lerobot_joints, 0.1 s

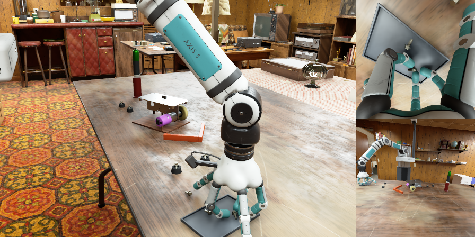R joints 37 72 67 0 41 -35, 571 -388 3, 0 1 -100, 100 -5 0, 19, tips 0 -17 133, 113 -37 129, 10 14 132, -10 14 133, -113 -37 129. Torso joints 755. Base. Camera 230 -858 437, 38 86 -35, 92 -40 0
{"j1.pos": 37.4, "j2.pos": 71.8, "j3.pos": 67.4, "j4.pos": 0.4, "j5.pos": 41.0, "j6.pos": -35.1, "grip.pos": 12, "thumb_x.pos": 0.0, "thumb_y.pos": -17.2, "thumb_z.pos": 132.7, "index_x.pos": 112.6, "index_y.pos": -36.7, "index_z.pos": 129.2, "middle_x.pos": 10.2, "middle_y.pos": 14.2, "middle_z.pos": 132.2, "ring_x.pos": -10.1, "ring_y.pos": 14.0, "ring_z.pos": 132.6, "little_x.pos": -112.8, "little_y.pos": -36.7, "little_z.pos": 129.2, "t1.pos": 755.0, "forward.pos": 0.0, "left.pos": 0.0, "turn_left.pos": 0.0}

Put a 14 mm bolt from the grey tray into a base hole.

{"j1.pos": 37.4, "j2.pos": 71.9, "j3.pos": 67.2, "j4.pos": 0.5, "j5.pos": 41.1, "j6.pos": -35.1, "grip.pos": 6, "thumb_x.pos": 0.0, "thumb_y.pos": -12.5, "thumb_z.pos": 132.6, "index_x.pos": 112.6, "index_y.pos": -36.8, "index_z.pos": 129.2, "middle_x.pos": 7.4, "middle_y.pos": 10.4, "middle_z.pos": 132.2, "ring_x.pos": -7.4, "ring_y.pos": 10.4, "ring_z.pos": 132.4, "little_x.pos": -112.7, "little_y.pos": -36.2, "little_z.pos": 129.9, "t1.pos": 754.9, "forward.pos": 0.0, "left.pos": 0.1, "turn_left.pos": 0.0}
